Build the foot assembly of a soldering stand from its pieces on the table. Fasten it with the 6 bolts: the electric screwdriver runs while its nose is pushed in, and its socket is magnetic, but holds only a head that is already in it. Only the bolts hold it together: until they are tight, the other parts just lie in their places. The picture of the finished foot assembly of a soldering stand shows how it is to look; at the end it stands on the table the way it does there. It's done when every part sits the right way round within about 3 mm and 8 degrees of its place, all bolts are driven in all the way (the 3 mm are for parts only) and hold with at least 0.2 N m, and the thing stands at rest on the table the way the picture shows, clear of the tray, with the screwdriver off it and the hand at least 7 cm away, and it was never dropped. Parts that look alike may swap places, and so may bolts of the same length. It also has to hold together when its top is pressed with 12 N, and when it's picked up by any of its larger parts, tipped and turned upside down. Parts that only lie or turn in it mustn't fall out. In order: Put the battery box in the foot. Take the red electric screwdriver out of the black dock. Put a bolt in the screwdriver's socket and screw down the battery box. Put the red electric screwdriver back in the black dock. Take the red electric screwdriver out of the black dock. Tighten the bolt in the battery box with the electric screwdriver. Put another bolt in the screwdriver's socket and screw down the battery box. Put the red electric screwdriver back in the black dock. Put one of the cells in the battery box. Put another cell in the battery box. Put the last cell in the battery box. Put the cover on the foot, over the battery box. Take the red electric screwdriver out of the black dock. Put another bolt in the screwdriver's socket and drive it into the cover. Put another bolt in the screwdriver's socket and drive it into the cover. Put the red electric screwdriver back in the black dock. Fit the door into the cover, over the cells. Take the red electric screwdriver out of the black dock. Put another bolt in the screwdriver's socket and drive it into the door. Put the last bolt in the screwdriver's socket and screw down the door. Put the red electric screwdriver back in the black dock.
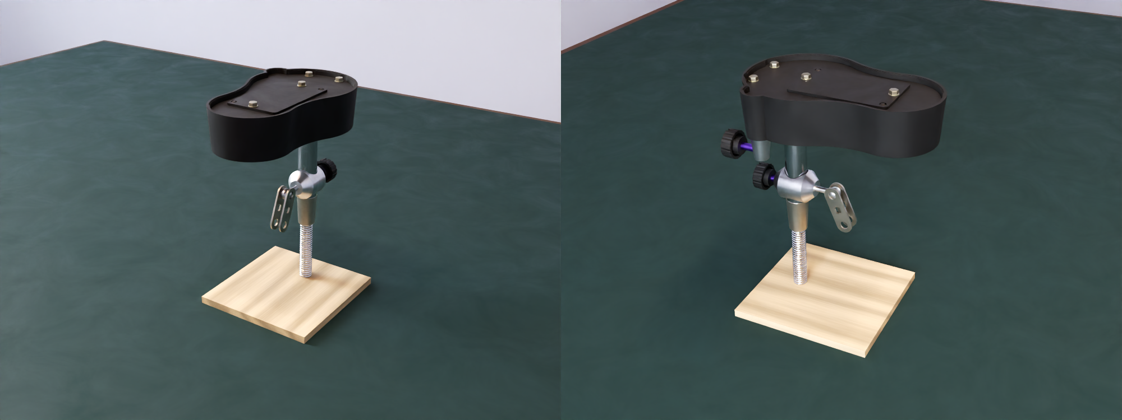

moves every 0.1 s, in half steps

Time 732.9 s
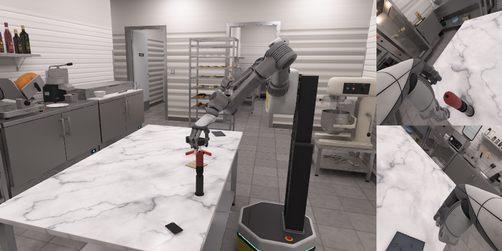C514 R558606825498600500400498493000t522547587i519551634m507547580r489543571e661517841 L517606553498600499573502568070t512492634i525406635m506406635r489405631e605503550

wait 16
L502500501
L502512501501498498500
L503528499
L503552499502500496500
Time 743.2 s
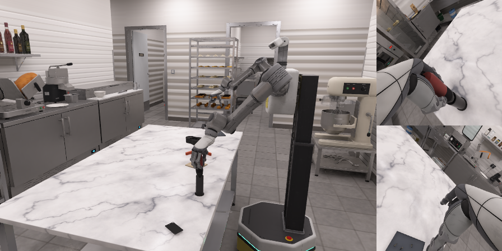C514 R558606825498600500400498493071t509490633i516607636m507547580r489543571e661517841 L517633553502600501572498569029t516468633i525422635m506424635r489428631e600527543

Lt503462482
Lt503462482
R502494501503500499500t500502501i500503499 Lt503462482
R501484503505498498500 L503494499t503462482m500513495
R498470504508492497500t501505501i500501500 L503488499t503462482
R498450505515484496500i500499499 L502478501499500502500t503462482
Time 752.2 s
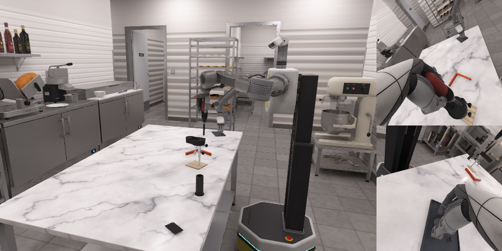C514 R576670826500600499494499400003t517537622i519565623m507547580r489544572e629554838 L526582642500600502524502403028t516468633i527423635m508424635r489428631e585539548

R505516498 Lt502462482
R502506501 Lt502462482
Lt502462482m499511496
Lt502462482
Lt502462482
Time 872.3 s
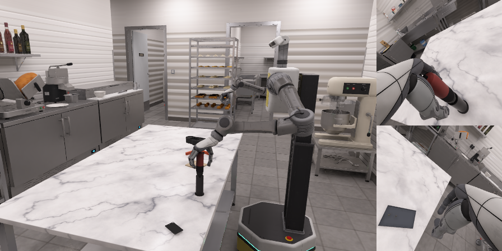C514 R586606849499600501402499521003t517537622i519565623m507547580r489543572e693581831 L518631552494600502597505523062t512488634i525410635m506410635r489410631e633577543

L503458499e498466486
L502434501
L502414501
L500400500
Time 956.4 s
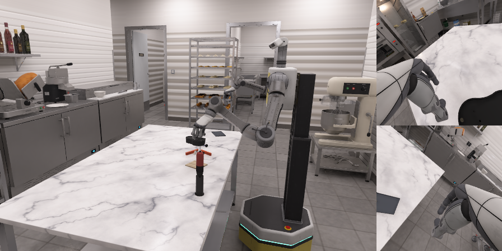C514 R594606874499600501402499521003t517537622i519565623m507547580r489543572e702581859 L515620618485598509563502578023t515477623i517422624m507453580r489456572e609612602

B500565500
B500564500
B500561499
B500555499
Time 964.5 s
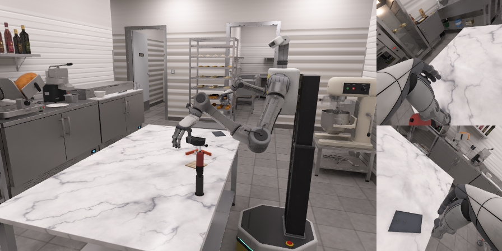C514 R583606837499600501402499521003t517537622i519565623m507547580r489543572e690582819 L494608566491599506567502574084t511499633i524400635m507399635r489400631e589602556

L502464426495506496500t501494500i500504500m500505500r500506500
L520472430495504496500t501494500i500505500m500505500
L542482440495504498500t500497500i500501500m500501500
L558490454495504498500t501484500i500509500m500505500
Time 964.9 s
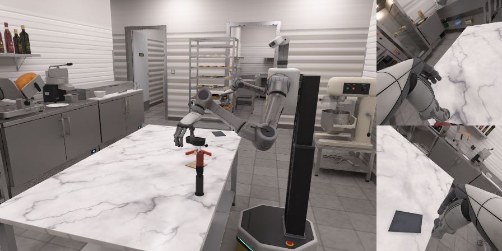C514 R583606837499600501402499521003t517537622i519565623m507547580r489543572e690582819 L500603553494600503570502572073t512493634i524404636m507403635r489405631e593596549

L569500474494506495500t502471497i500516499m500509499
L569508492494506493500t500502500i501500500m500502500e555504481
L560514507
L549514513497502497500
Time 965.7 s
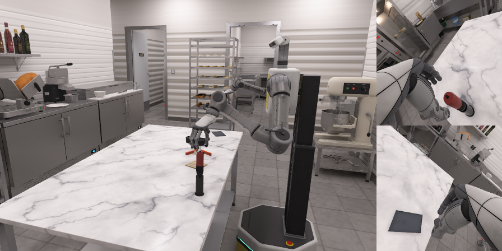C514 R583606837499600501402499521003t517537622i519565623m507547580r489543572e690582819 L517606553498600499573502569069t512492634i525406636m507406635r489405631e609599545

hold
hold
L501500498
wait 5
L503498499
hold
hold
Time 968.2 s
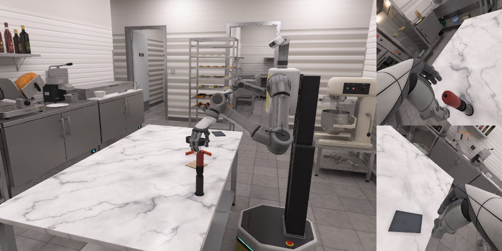C514 R583606837499600501402499521003t517537622i519565623m507547580r489543572e690582819 L517610553498600499573502569069t512492634i525406636m507406635r489405631e610600546

L502570501t500499500r500502500e526520511
L504576502t500494500i500502500m500502500
L504572500t501484500i499508500m500504500r500506500
L503558497t502469496i499517499m500510499
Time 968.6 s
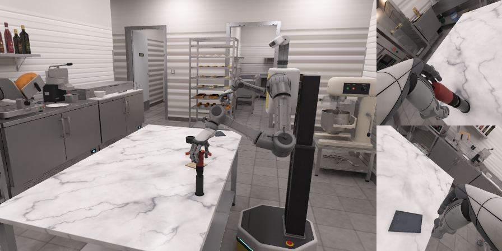C514 R583606837499600501402499521003t517537622i519565623m507547580r489543572e690581819 L517625553500600500573500569060t513485634i525409636m507408635r489408631e616605549

L501542498t502469493i499519497m500512498r500506500
L503528499t498509500i500499500m500503500
L503518499t497519502i501493501
L501514498t496521502i501493501
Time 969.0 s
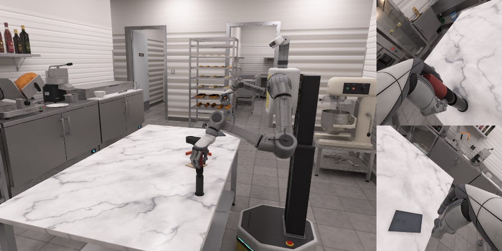C514 R584606837499600501402499521003t517537622i519565623m507547580r489543572e690581819 L517632554500600500573501569047t514479633i525416635m507415635r489414631e618607550

Lt499507500i500497500
Lt500499500i499500500
Li500501500
Li500501500
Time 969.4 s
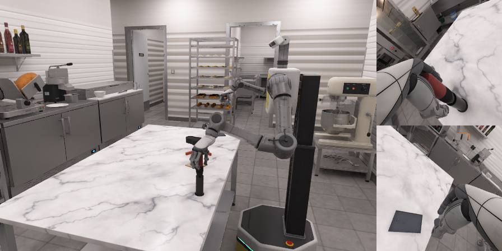C514 R583606837499600501402499521003t517537622i519565623m507547580r489543572e690581819 L517632553499600500573501569055t513485634i525414636m507415635r489414631e618608551

Lt500497500i500503500m500502500r500502500
Lt500493500i500504500
Lt501483498i499509499m500505500
Lt500501500i500500499m500500501
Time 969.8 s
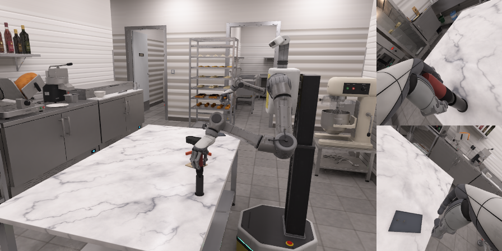C514 R583606837499600501402499521003t517537622i519565623m507547580r489543572e690581819 L517632553499600500573501569038t515474633i524421635m507418635r489415631e618608551

Lt499503500i500499500m500501500r500502500
hold
Lt500497501i500503501m500504500r500502500
Lt501496500i500504500m500505500r500504500
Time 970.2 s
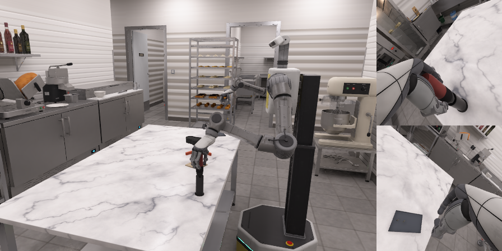C514 R583606837499600501402499521003t517537622i519565623m507547580r489543572e690581819 L517632553499600500573501569042t514478634i524420636m507420635r489418631e618608551

Lt501496500i500505500m500505500r500505500
Lt501495500i500506500m500505500
Lm500499500r500504500
Lt501497500i500506500m500499500r500504500
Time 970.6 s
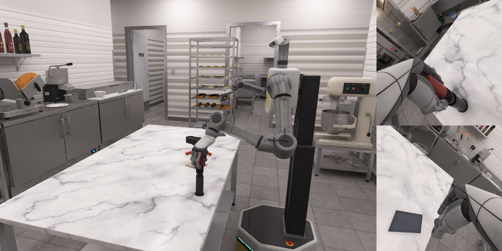C514 R583606837499600501402499521003t517537622i519565623m507547580r489543572e690581819 L517632553499600500573501569034t515474634i525424636m506423635r489423631e618607551

Lt500494499i500504499m500503499r500506500
Lt502476493i499514496m500509498r500506500
Lt504460484i498523492m500513496
Lt505456479i497526490m500514495
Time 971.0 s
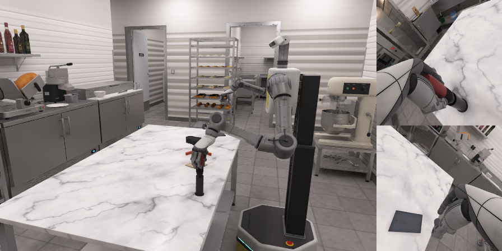C514 R583606837499600501402499521003t517537622i519565623m507547580r489543572e690581819 L517632553499600500573501569029t515470634i526426636m507425635r489430631e618608551

Lt505457480i497528490m499516495
Lt505458480i497529489r500502500
Lt505458480i496529489
Lt505458480
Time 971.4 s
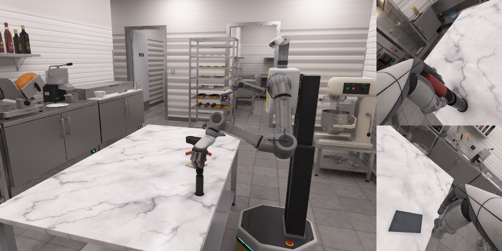C514 R583606837499600501402499521003t517537622i519565623m507547580r489543572e690581819 L517632553499600500572501569028t515470634i526425636m506425635r489432631e618608551

Lt505458480m500516494
Lt505458480
Lt505458480
Lt505458480
Lt505458480
Lt505458480
Lt505458480
Lt504458480
Lt504458480
Lt504458480
Lt504458480
Lt504458480
Lt504458480
Lt504458480
Lt504458480
Lt504458480
Lt504458480
Lt504458480
Lt503458480
Lt503458480
Lt503458480
Lt503458480
Lt503458480
Lt503458480
Lt503458480
Lt503458480
Lt503458480
Lt503458480
Lt502458480
Lt502458480
Lt502458480
Lt502458480
Lt502458480
R501500498500498500500 Lt502458480
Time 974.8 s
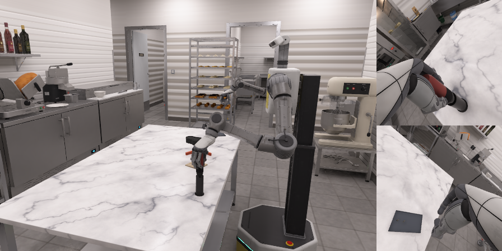C514 R583606837499600501402499521003t517537622i519565623m507547580r489543572e690581819 L517632553499600500573501569028t515470634i524425636m506425635r489432631e618607551

R499506497501492498500 L501496498t502458480
R495516496500484496500 L501490498t502458481
R489530491500474491500 L501482498t502458481
R484542486499462487500 L503468499t502458480
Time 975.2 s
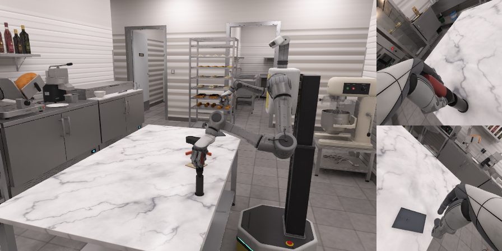C514 R582611836504600501400504506003t517537622i519565623m507547580r489543572e688580820 L517630553499600500573501569029t515470634i524425636m506425635r489432631e617607550

R480556480499450487500 L503450499499500502500t502458480
R479568478499442488500 L502436501t501458480e483478484
R479576479497438492500 L503424499t501458480
R480580482495438496500e441526500 L503418503500502500500t501458480m501516494
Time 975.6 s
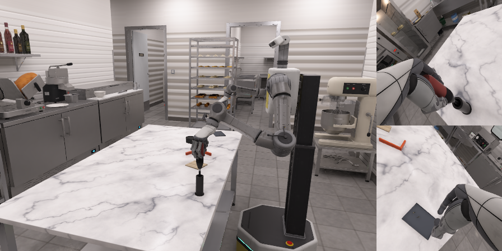C514 R577626832512599503407512465003t517537622i519565623m507547580r489543572e679579823 L517617553498600500573501569029t515470634i524425636m506425635r489432631e614603547

R481586478494438499500 L499416508500506500500t501458480
R484590477494440504500 L495420522501512498500t501458480
R485588480493444506500 L487428538504522495500t501458480e456454476
R486584483494448508500 L482440555508532493500t501458480e463428461
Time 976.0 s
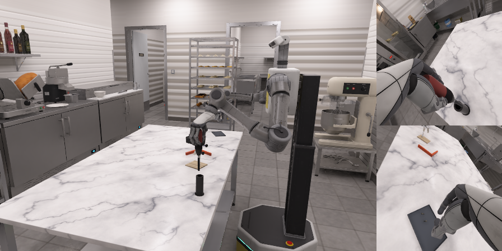C514 R572645828508600502430508429003t517537622i519565623m507547580r489543572e667587821 L515602559501600501580499560029t515470634i524425636m507425635r489432631e607596544

R488576483493452510500 L478448573508542493500t501458480e463414459
R490568484495460511500 L477454584508548493500t501458480
R492556490496470509500 L479458591510552493500t501458480
R494542493497478507500 L480458594510556493500t501458480
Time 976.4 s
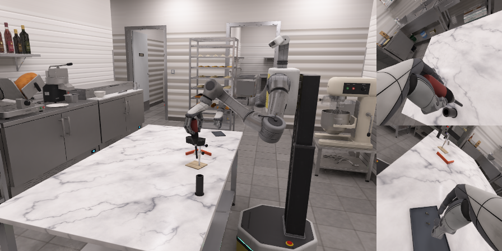C514 R569659825501600500451500413003t517537622i519565623m507547580r489543572e658594817 L510594577508600505596491528029t515470634i524425636m507425635r489432631e598583539

R497528497498484505500 L484458594509556495500t501458480
R499516497500490504500 L488458591507558499500t501458480
L491460593507558499500t501458480
R504500500500500500500 L495458594506558501500t501458480
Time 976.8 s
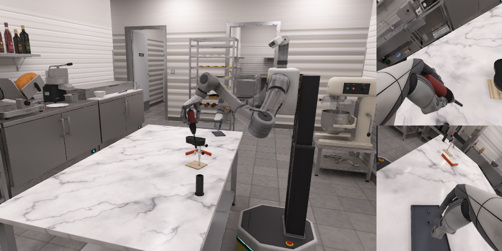C514 R569662824499600499457499410003t517537622i519565623m507547580r489543572e655596816 L507586596512599504598488487029t515470634i524425636m507425635r489432631e587578542

R503498499 L499458596507560503500t500458480
L504458594507562503500t500459480
L510460594506564505500t500459480
L515462594506564507500t500459480
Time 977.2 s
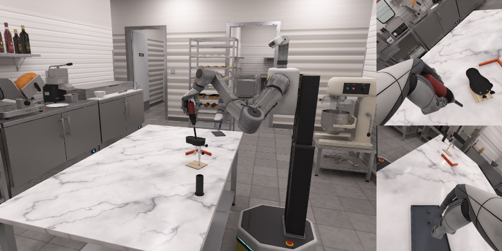C514 R569662824499600499457499410003t517537622i519565623m507547580r489543572e655596816 L508579616511599502583492445029t515470634i524425636m507425635r489432631e575574547

L519464590506564507500t500459481
L523468585505562509500t500459481
L527472580507562510500t500459481e452506542
L531478573507558510500t500459481
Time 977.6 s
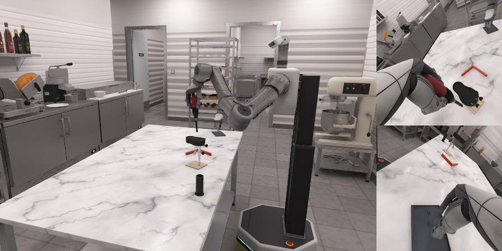C514 R569662824499600499457499410003t517537622i519565623m507547580r489543572e655596816 L513573633505600500551498414029t515470634i524425636m507425635r489432631e565573554

L530490560505552509500t500459481
L528502545504542506500t500459481
L521518531505530504500t500459481m499517493
L513530519503520503500t500459481
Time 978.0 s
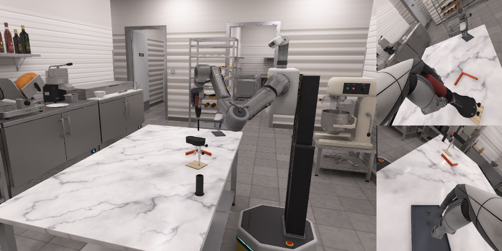C514 R569662825499600499457499410003t517537622i519565623m507547580r489543572e655596816 L517575642500600501526501403028t515470634i524425636m506425635r489432631e561576559

L509536509t500459481
L505532502t500459481
L503524499502500501500t500459481
L503514499t500459481
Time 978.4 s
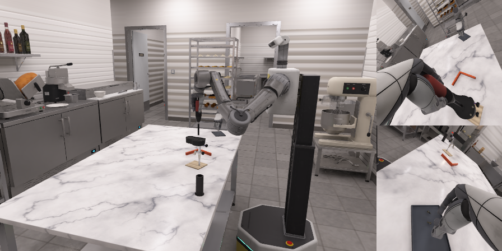C514 R569662824499600499457499410003t517537622i519565623m507547580r489543572e655596816 L517582643500600502523502403028t515470634i524425636m506425635r489432631e564580559

L503504499t499459481
Lt499459481
Lt499459481
Lt499459481
Lt499459481
Lt499459481
Lt499459481
Lt499459481
Lt499459481
Lt499459481
Lt498459481
Lt498459481
Lt498459481
Lt498459481
Lt498459481
Lt498459481
Lt498459481
Lt498459481
Lt498459481
Lt498459481
Lt497459481
Lt497459481
Lt497459481
Lt497459481
Lt497459481
Lt497459481
Lt497459481
Lt497459481
Lt497459481
Lt497459481
Lt496459481
Lt496459481
Lt496459481
Lt496459481
Lt496459481
Lt496459481
Lt496459481
Lt496459481
Lt496460481
Lt495460481
Lt495459481
Lt495459481
Lt495459481
Lt495459481
Lt495459481
Lt495459481
Lt495459481
Lt495459481
Lt495459481
Lt495459481
Lt495459481
Lt495459481
Lt495459481
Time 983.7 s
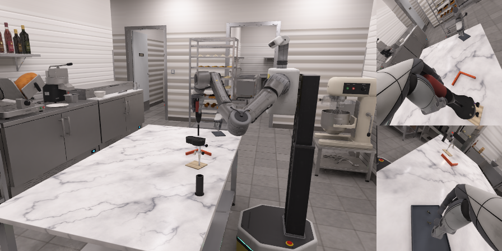C514 R569662824499600499457499410003t517537622i519565623m507547580r489543572e655596816 L517583643500600502523502403029t515470633i524426636m506425635r489432631e564581559

R503502499 Lt495459481
R504508500500498500500 Lt495459481
R506518501500496500500 Lt495459481
R508530501502494501500 Lt495459481
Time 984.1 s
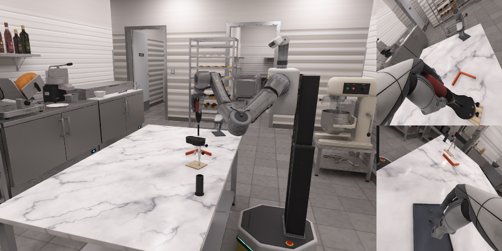C514 R569665825499600499459498409003t517537622i519565623m507547580r489543572e655596815 L517583643500600502523502403029t515470633i524426636m506425635r489432631e564581559

R509534500502494501500 Lt495459482
R506528501 Lt495459482
R504518500500498500500 Lt495459481
R503510499 Lt495459481
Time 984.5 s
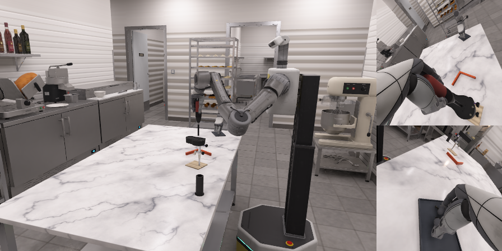C514 R570671825499600499461499408003t517537622i519565623m507547580r489543572e653599814 L517583643500600502523502403029t515470633i524426636m506425635r489432631e564581559

Lt495459482
Lt495459482
R503498499 Lt495459482
Lt495459482
Lt495459482
Lt495459481
Lt495459481
R501500498 Lt495459481
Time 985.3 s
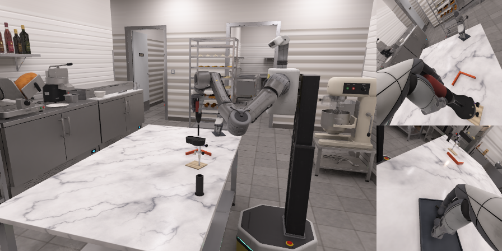C514 R570671825499600499461499408003t517537622i519565623m507547580r489543572e653599813 L517583643500600502523502403029t515470634i524426635m506425635r489432631e564581559

Lt495459482
Lt495459482
Lt495459481
R503500499t500501500 Lt495459481
Lt495459482m501517493
R503502499t500504499i500497499m500500498r500500498 Lt495459482
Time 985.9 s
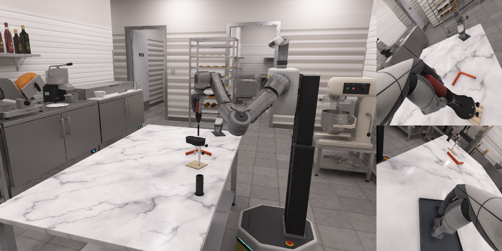C514 R570672825499600499461499408002t518538622i519565623m507547580r489543571e653599813 L517583643500600502523502403029t515470634i524426635m507425635r489432631e564581559

Rt501506498i501495498m500500496r500500497 Lt495459481
Rr500500497 Lt495459481
Rm500500497r500500497 Lt495459481
R501500498t500502500i500498500m500500497r500500497 Lt495459481
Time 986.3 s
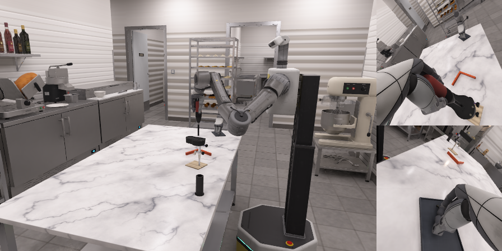C514 R570672825499600499461499408000t519543621i520560621m507547576r489543567e653599813 L517583643500600502523502403029t515471634i524426635m508425635r489432631e564581559

R501500498t500501500i500499501m500500497r500500497 Lt495459481
R503502499t500501500i500499501m500500497r500501497 Lt495459481
Rt500502500i500499500m500500497r500501497 Lt495459481
Rt500502500m500500497r500501497 Lt495459481
